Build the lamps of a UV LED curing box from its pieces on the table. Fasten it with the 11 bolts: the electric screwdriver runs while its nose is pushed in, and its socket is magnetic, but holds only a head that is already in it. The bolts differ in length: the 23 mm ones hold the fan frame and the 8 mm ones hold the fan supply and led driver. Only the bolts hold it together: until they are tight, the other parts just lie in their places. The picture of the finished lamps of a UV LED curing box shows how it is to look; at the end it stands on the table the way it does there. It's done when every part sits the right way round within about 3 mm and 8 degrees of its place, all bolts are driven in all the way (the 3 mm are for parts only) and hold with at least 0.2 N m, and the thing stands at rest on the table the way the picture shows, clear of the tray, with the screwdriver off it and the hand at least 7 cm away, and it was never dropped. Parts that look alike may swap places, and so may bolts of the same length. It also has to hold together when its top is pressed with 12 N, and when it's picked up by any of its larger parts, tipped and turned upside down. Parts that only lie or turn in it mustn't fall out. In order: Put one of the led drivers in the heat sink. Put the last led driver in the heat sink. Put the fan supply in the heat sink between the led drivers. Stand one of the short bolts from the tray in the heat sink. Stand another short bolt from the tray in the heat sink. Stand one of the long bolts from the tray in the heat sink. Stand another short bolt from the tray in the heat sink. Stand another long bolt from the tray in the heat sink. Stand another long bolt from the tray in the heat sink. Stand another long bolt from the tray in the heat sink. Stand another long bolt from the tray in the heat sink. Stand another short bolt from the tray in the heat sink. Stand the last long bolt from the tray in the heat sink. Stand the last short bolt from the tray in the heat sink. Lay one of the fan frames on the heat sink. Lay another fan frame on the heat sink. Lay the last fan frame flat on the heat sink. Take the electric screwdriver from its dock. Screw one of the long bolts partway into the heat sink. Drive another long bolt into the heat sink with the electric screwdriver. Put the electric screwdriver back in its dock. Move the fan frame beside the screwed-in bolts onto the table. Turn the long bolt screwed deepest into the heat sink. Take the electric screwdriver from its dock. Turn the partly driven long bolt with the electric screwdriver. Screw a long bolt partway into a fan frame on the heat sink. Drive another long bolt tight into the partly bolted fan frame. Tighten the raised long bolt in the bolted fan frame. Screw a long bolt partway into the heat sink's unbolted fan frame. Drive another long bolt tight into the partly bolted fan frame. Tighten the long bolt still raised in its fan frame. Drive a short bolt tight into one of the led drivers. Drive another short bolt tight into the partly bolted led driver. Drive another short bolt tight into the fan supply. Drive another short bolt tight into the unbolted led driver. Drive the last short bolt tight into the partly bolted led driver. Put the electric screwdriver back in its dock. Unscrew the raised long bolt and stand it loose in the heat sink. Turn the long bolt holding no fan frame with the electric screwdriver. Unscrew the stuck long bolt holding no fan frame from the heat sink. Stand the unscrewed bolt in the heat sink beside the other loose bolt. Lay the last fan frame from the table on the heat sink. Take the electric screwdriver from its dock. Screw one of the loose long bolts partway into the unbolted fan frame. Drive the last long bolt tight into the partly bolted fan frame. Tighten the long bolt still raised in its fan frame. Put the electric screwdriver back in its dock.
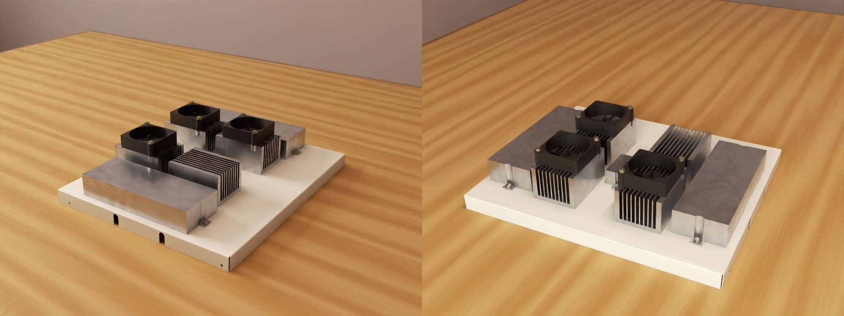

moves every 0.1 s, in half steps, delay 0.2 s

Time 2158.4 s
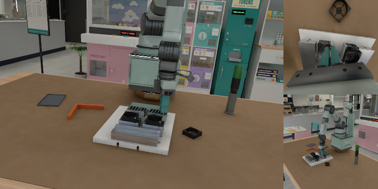C519 R526586457501600500511500401009e529451486

R499504498
R498506501
hold
R500504500
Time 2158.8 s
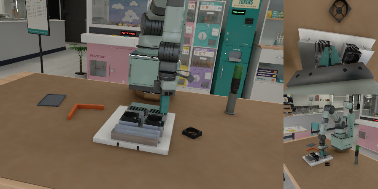C519 R526587456501600500512500401009e529452485

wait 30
R500500500500500500491
hold
hold
hold
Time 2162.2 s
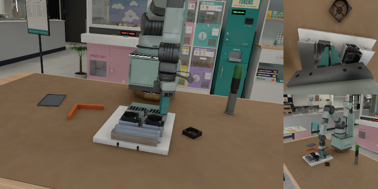C519 R526588456501600500512500401009e529452485

R500500500
hold
hold
hold
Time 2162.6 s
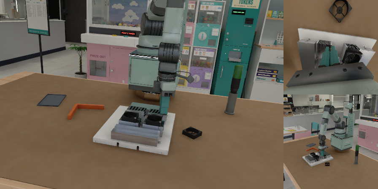C519 R526588457501600500512500401006e529452485

hold
hold
hold
hold
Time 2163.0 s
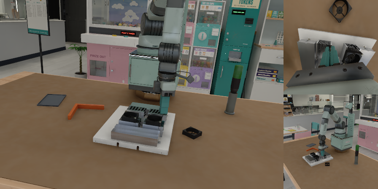C519 R526588457501600500512500401006e529452485

hold
R500500500500498500500
R500500500500496500500
R500500500500496500500
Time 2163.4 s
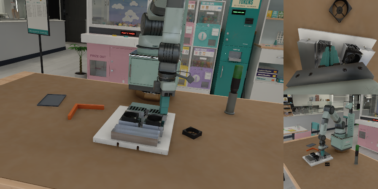C519 R526588457501600500512500401006e529452485

R500500500500496500500
R500500500500496500500
R500500500500494500500
hold
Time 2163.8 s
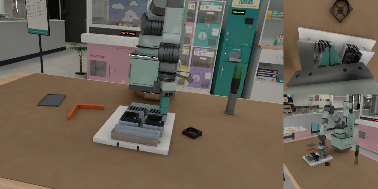C519 R526588457501600500515500401006e528452485

R500500500500496500500
R500500500500494500500
hold
R502500499500496500500
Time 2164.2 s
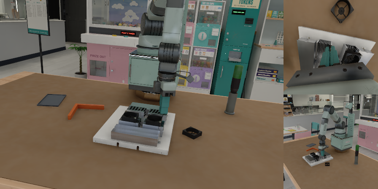C519 R526588457501600500518500402006e528452485

R502500499500496500500
R500500500498494501500
R500500500498494501500
R500500500500494500500
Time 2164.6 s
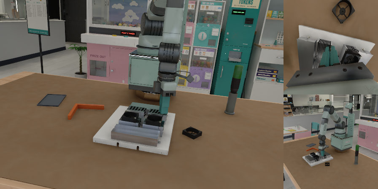C519 R526588456500600500522500402006e528452485

hold
R500500500500496500500
R500500500500496500500
R500500500500494500500
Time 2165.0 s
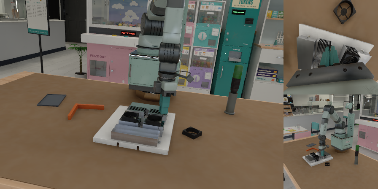C519 R526588456500600500525500403006e528452485

R502500499500494500500
hold
R502500499500496500500
R500500500500494500500
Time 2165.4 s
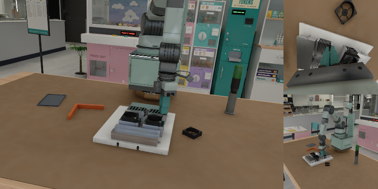C519 R526588456500600500529500404006e528452485

R500500500500494500500
R500500500499496498500
R500500500499496498500
R500500500500496500500
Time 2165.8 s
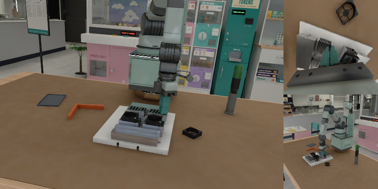C519 R526588456500600500532500405006e528452485

R500500500500494500500
R500500500500494500500
R500500500500496500500
R500500500500496500500
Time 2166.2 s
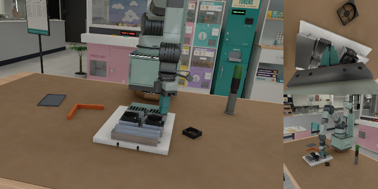C519 R526588457500600500536500407006e527452485

R500500500500496500500
R500500500500494500500
hold
R500500500500496500500
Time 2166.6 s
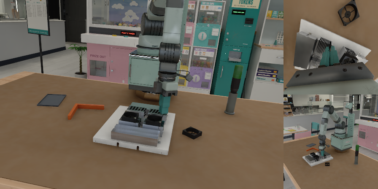C519 R526588457500600500538500408006e527452485

R500500500500496500500
R500500500500494500500
R500500500500494500500
R500500500500494500500
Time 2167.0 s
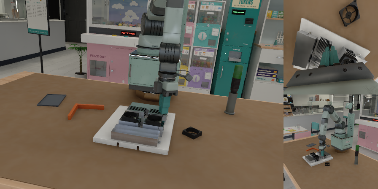C519 R526588457500600500541500409006e527452485

hold
R500500500500498500500
hold
hold
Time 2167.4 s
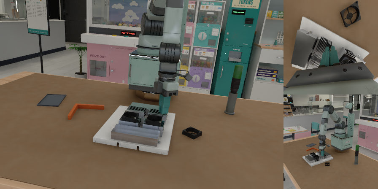C519 R526588457500600500545500410006e527452485

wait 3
R500500500500498500500
R500500500500492500500
R500500500500484500500
R500500500500480500500
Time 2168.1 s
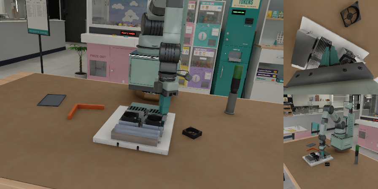C519 R526588457500600500546500411006e526452484

R500500500500480500500
R500500500500482500500
R501500502500482500500
R501500502500480500500
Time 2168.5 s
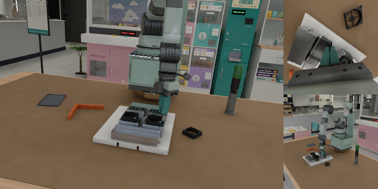C519 R526588457500600500557500418006e525452484

R501500502500480500500
R501500502502480499500
R501500502502480499500
R500500500500480500500
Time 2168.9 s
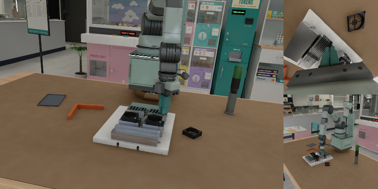C519 R526588457500600499568499427006e524452484

R500500500500482500500
R500500500500482500500
R500500500500480500500
R500500500500480500500
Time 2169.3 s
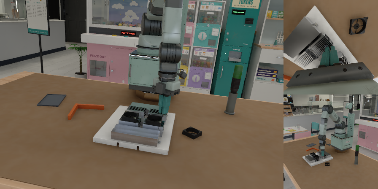C519 R526588456500600500577499437006e523452484

R500500500500480500500
R500500500500482500500
R500500500500482500500
R500500500500480500500
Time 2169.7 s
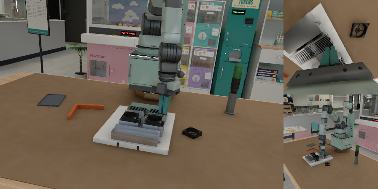C519 R526588456500600499586500449006e522452484

R500500500501482502500
R500500500500488500500
hold
R500500500500500500500
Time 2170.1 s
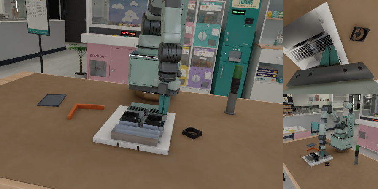C519 R526588456500600500592500460006e522452484

hold
hold
hold
hold
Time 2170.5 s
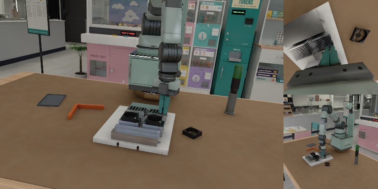C519 R526588456500600500592500461006e522452484

R500500500500486500500
R498500501500462500500
R498500501500446500500
R498500501500442500500
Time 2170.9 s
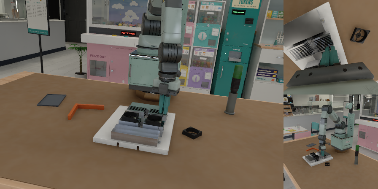C519 R526588456500600500594500467006e521452484

R498500501500444500500
R498500501500442500500
R498500501501442502500
R499500503501442502500
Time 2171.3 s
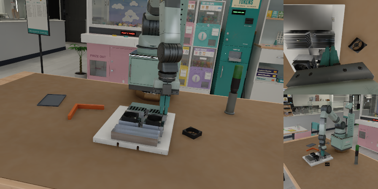C519 R526588456501600500600500507006e517452483

R499500503500442500500
R499500503500442500500
R498500501501456502500
hold
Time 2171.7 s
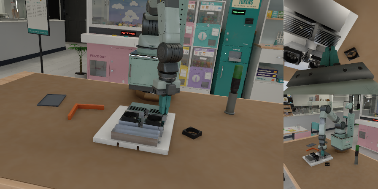C519 R526588456500600500588500548006e514452483

hold
hold
hold
hold
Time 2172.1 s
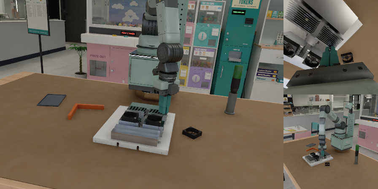C519 R526588456500600500580500560006e514453483

R498500501500500500515
R498500501500500500504
R498500501500504500500
R500500500501516502500
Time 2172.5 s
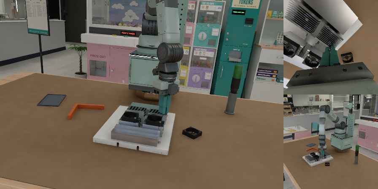C519 R526588457500600500580500560007e513453483

R503500501500532500500
R503500501500548500500
R500500500500562500500
R499500498500580500500
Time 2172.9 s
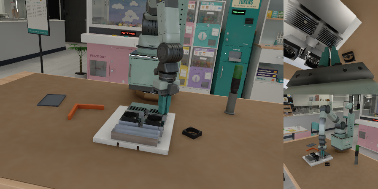C519 R526588457500600500588500547010e516452483

R500500500500592500500
R500500500500594500500
R500500500500598500500
R499500498500596500500
